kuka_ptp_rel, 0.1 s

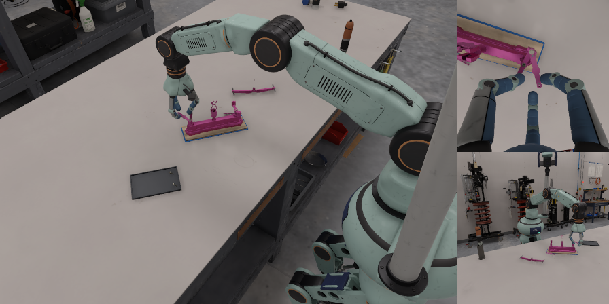R joints -2 59 45 0 66 -38, 664 30 86, 0 0 -100, 76 65 0, 31, tips 0 -24 146, 20 11 146, -20 12 146. Torso joints 253. Base. Camera -14 649 836, 42 -54 -73, -79 -61 -1

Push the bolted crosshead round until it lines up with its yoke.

GRIP(31.0)
